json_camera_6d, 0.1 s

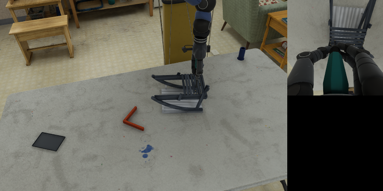R 278 -121 1288, 6 75 66, 4 -66 75, 18, tips 0 -23 176, 15 15 177, -15 19 177. Base. Camera 1038, -7 -75 -66
{"arm": {"position": [0.278, -0.121, 1.288], "rotation": [-0.997, 0.023, 0.067, 0.036, -0.660, 0.751], "gripper": 0.018, "thumb": [0.000, -0.023, 0.176], "index": [0.015, 0.015, 0.177], "middle": [-0.015, 0.019, 0.177]}, "base": [0.000, 0.000, 0.000]}

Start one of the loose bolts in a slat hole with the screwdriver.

{"arm": {"position": [0.277, -0.111, 1.295], "rotation": [-0.997, 0.024, 0.070, 0.037, -0.659, 0.751], "gripper": 0.004, "thumb": [0.000, -0.003, 0.167], "index": [0.015, 0.000, 0.171], "middle": [-0.015, 0.001, 0.170]}, "base": [0.000, 0.000, 0.000]}
